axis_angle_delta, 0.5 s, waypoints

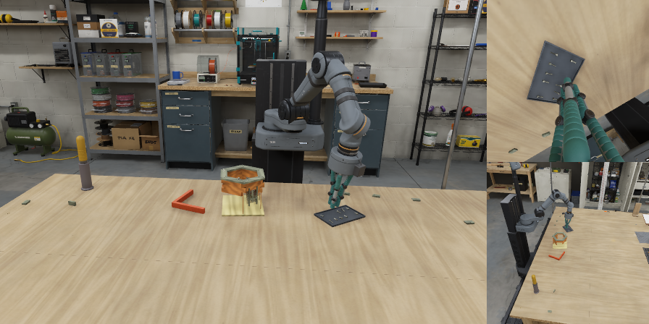R 506 197 43, -13 -11 -98, 20 -98 8, 12. Base. Camera 1677 -6 595, -94 -9 -33, -10 100 0

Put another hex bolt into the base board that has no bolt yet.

position: -0.1 0.1 -0.4; rotation: -0.79 -0.02 0.61 0.8; gripper: 1.2
base: 0.0 0.0 0.0
